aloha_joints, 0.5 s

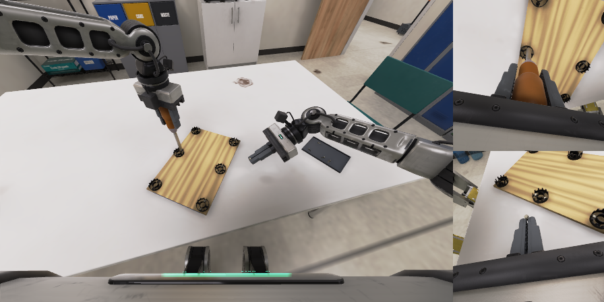R joints 57 47 -76 90 -52 66 -89, 395 -87 64, -29 80 -52, 94 34 0, 2. L joints 111 36 -118 95 -73 75 29, 472 172 152, -1 0 -100, -39 -92 0, 37. Torso joints 359. Base. Head 0 52. Camera 115 0 465, 62 0 -79, 0 -100 0
[1.938, 0.622, -2.054, 1.650, -1.278, 1.301, 0.511, 0.33, 0.991, 0.824, -1.334, 1.563, -0.903, 1.145, -1.550, 0.01, 0.359, 0.000, 0.000, 0.000, -0.002, 0.908]

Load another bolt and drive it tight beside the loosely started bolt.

[1.962, 0.641, -2.047, 1.679, -1.271, 1.318, 0.521, 0.24, 0.990, 0.825, -1.334, 1.563, -0.903, 1.144, -1.551, 0.00, 0.359, 0.000, 0.000, 0.000, 0.000, 0.906]
